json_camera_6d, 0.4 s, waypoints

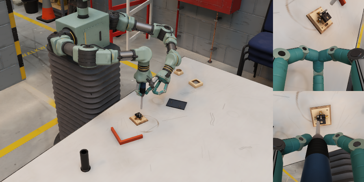R 30 5 1785, -3 79 62, -100 -6 3, 24, tips 0 -21 145, 16 9 144, -18 10 145. L 105 15 1957, -50 85 -16, -63 -48 -61, 0, tips 0 6 132, 6 -3 132, -5 -3 132. Base. Camera 1204, 2 -83 -56
{"right": {"position": [0.030, 0.005, 1.785], "rotation": [-0.062, 0.613, -0.788, -0.998, -0.064, 0.028], "gripper": 0.024, "thumb": [0.000, -0.021, 0.145], "index": [0.016, 0.009, 0.144], "middle": [-0.018, 0.010, 0.145]}, "left": {"position": [0.105, 0.015, 1.957], "rotation": [0.595, 0.200, -0.779, -0.632, -0.483, -0.606], "gripper": 0.000, "thumb": [0.000, 0.006, 0.132], "index": [0.006, -0.003, 0.132], "middle": [-0.005, -0.003, 0.132]}, "base": [0.000, 0.000, 0.000]}

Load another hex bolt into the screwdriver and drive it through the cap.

{"right": {"position": [0.030, 0.004, 1.785], "rotation": [-0.062, 0.613, -0.788, -0.998, -0.063, 0.029], "gripper": 0.009, "thumb": [-0.001, -0.001, 0.135], "index": [-0.005, -0.004, 0.130], "middle": [0.005, -0.007, 0.130]}, "left": {"position": [0.125, 0.016, 1.964], "rotation": [0.887, 0.408, -0.216, -0.198, -0.086, -0.976], "gripper": 0.000, "thumb": [0.000, 0.000, 0.127], "index": [-0.004, 0.002, 0.123], "middle": [0.006, 0.003, 0.123]}, "base": [0.000, 0.001, 0.000]}
